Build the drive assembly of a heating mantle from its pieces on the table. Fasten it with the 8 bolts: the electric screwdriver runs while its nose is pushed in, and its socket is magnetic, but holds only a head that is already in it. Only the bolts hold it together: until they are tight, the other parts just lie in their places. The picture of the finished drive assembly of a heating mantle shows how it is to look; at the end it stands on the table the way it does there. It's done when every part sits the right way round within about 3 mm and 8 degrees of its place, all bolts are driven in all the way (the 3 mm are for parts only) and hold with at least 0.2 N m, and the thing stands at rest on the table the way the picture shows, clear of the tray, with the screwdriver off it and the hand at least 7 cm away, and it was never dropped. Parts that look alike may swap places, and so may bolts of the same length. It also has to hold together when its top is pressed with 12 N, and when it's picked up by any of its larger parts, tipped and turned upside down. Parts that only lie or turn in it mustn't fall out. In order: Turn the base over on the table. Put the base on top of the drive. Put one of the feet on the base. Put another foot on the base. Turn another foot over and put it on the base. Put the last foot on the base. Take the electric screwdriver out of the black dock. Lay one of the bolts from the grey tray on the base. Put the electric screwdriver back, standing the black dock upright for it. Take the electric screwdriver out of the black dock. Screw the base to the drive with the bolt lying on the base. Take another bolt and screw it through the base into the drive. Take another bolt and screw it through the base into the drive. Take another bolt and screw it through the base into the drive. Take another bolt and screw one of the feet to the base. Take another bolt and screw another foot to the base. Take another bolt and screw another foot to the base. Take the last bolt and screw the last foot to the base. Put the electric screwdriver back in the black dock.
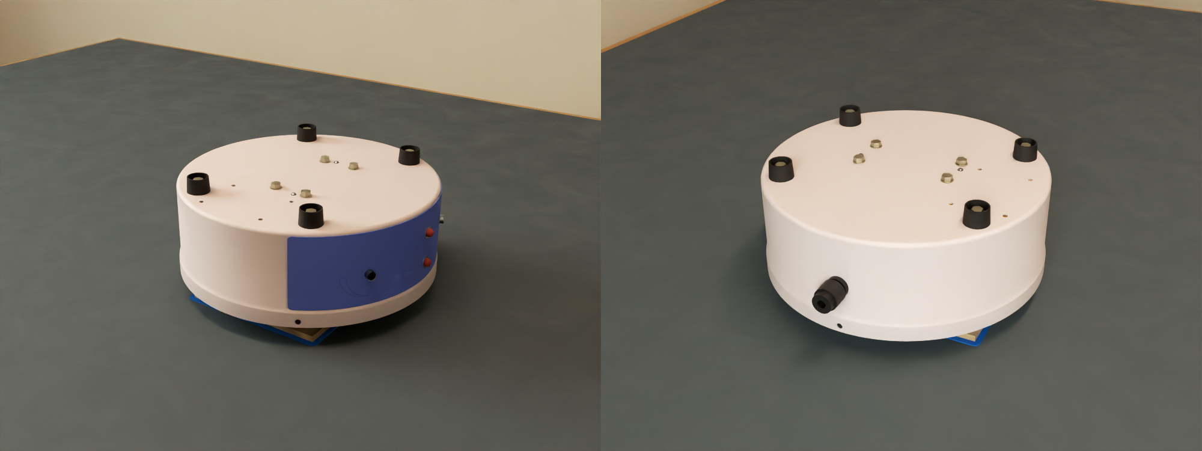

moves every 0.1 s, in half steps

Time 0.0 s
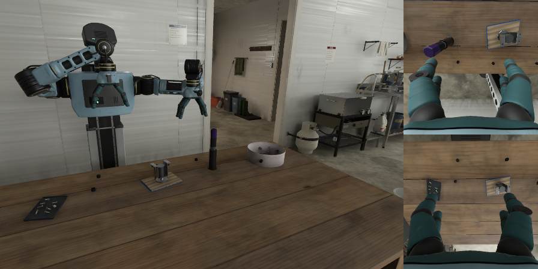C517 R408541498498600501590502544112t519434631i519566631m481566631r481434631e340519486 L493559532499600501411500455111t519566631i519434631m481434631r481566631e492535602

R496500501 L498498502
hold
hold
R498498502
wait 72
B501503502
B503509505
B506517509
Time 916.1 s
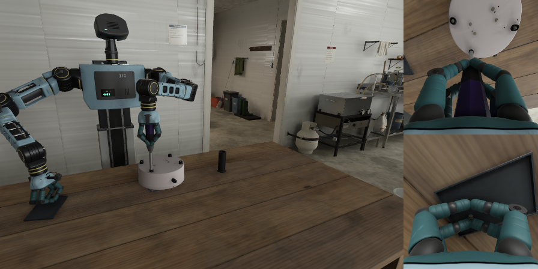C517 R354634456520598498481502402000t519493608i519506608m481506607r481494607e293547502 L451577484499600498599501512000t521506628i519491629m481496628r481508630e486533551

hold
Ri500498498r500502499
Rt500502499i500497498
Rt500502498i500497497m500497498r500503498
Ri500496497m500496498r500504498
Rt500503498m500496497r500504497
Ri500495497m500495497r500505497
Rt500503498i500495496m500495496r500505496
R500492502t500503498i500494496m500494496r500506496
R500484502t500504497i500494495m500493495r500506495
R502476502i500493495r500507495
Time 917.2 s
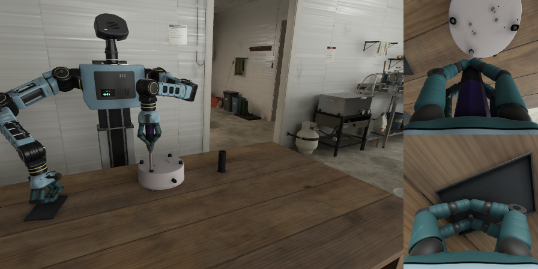C517 R354633456520598498481502402000t519494607i519505607m481505607r481494607e292547502 L451577484499600498599501512000t521506628i519491629m481496628r481508630e486533551

R502476502i500493494m500492494r500508494
R502482500t500505497i500492494
Rt500505496m500491493r500509493
Ri500492493
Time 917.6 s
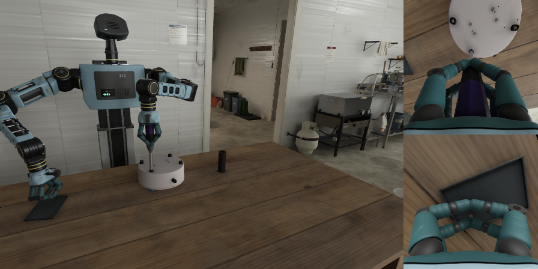C517 R354630456520598498481501402000t519494607i519505607m481505607r481494607e291545502 L451577484499600498599501512000t521506628i519491629m481496628r481508630e486533551

Rt500506496i500491493m500490492r500510492
Ri500491492m500490491
Ri500490492r500511491
hold
Rt500506495
hold
hold
hold
Rt500506496
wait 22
L502508502t498492496i500519490m500514492r500480489
Lt498501500i500507497m500503498r500493496
Lt498510503i500494502m500490503r500506501
Lt498512503i500491502m500486503r500510501
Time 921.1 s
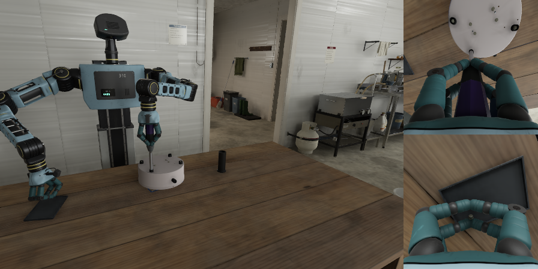C517 R354630456520598498481502402000t519494607i519504607m481505607r481495607e291545502 L451577484499600498599501512001t520508628i519490629m481494628r481509629e485533551

Lt498513503i500489502m500484503r500511501
Lt498512503i500488503m500483504r500512502
Lt499508502i500490502m500486503r500506501
Lt500500501i500497501m500496501r500501501
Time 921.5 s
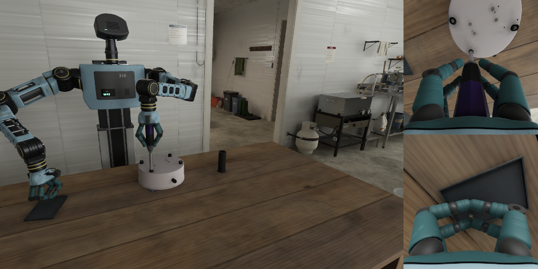C517 R354630456520598498481502402000t519494607i519504607m481505607r481495607e291546502 L451577483500600498599501512026t518522632i519479632m481478631r481520631e485533551

Lt500497500i500502500m500502500r500498500
Lt500496499m500504499
hold
hold
